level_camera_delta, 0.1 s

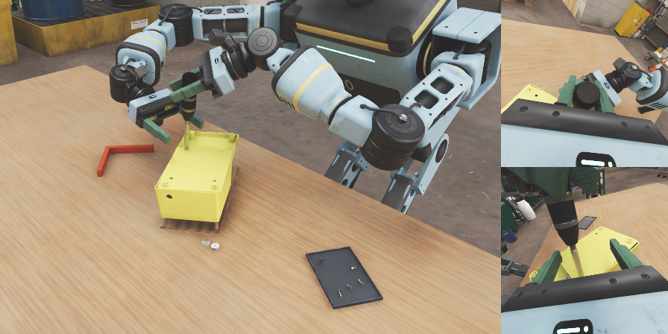R -152 483 985, 72 28 -63, -66 -1 -75, 90. L -156 386 976, -91 41 -5, -14 -20 97, 32. Base. Camera 656, 0 51 86, 100 0 0

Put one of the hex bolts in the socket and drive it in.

R500500500 L499503499502500498468 B500500500
